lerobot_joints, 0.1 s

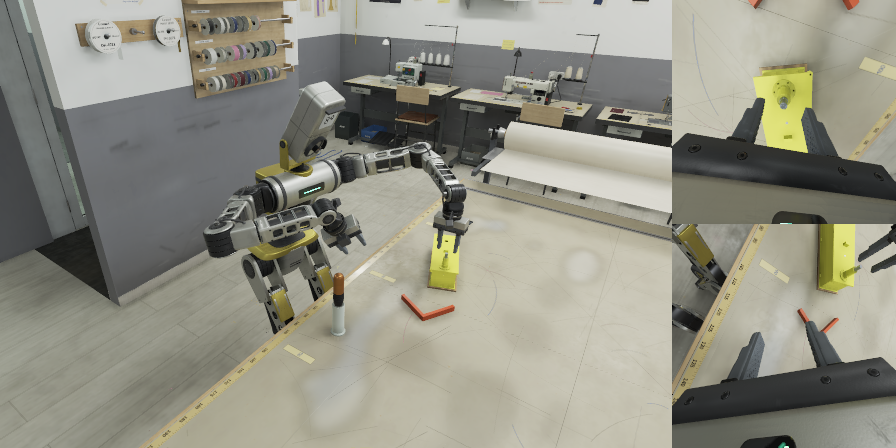R joints 99 50 -85 117 -64 63 102, 377 -54 255, 0 61 -79, 59 64 49, 54. L joints 110 48 -114 84 -75 82 -43, 508 289 167, 1 -1 -100, -97 -24 -1, 48. Torso joints 350. Base. Camera 1200 -920 982, -64 61 -48, 69 73 1
{"right_j1.pos": 98.8, "right_j2.pos": 50.3, "right_j3.pos": -84.9, "right_j4.pos": 117.3, "right_j5.pos": -64.5, "right_j6.pos": 63.1, "right_j7.pos": 101.6, "right_grip.pos": 49, "left_j1.pos": 109.7, "left_j2.pos": 47.7, "left_j3.pos": -114.0, "left_j4.pos": 84.1, "left_j5.pos": -75.5, "left_j6.pos": 81.5, "left_j7.pos": -43.1, "left_grip.pos": 44, "t1.pos": 350.1, "forward.pos": 0.0, "left.pos": 0.0, "turn_left.pos": 0.0}

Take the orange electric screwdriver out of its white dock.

{"right_j1.pos": 99.5, "right_j2.pos": 49.2, "right_j3.pos": -83.2, "right_j4.pos": 114.6, "right_j5.pos": -65.4, "right_j6.pos": 70.7, "right_j7.pos": 84.1, "right_grip.pos": 49, "left_j1.pos": 109.7, "left_j2.pos": 47.7, "left_j3.pos": -114.0, "left_j4.pos": 84.1, "left_j5.pos": -75.5, "left_j6.pos": 81.5, "left_j7.pos": -43.1, "left_grip.pos": 44, "t1.pos": 350.1, "forward.pos": 0.0, "left.pos": 0.1, "turn_left.pos": 0.0}
